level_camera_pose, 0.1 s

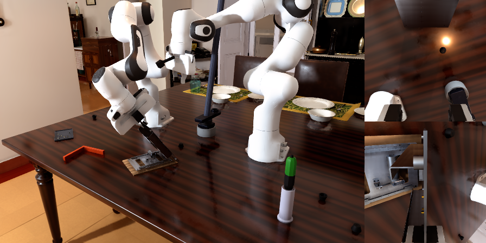R -174 445 1188, 51 82 27, 71 -58 40, 1. L -20 277 1272, -8 100 -5, -48 0 87, 44. Camera 632, -1 35 94, 100 2 0
R456611547551582527571442540001 L495569568492600495452500587044

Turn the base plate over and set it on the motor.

R456612547552581527571442539000
